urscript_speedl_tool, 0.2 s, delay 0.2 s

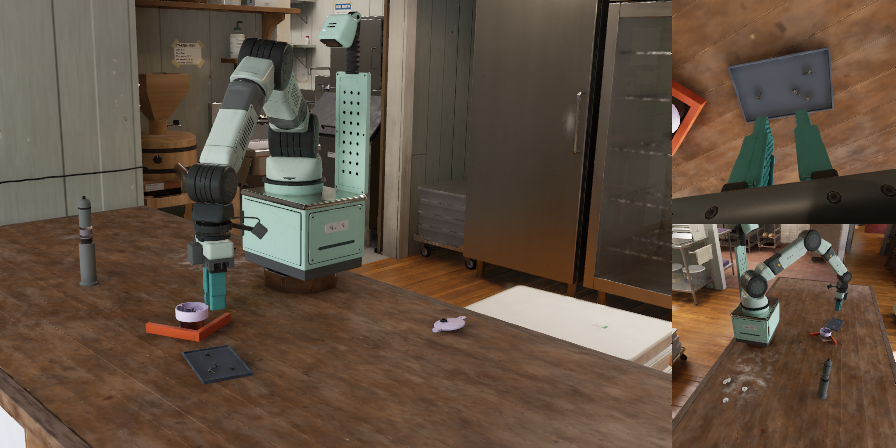R -221 466 1351, 0 100 0, 44 0 -90, 24. Camera 597, 0 23 97, 100 -1 0

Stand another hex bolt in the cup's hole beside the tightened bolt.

speedl(in_tool([0.004, 0.006, 0.052, 0.00, 0.00, -0.37]), a=5)
rq_move(191)
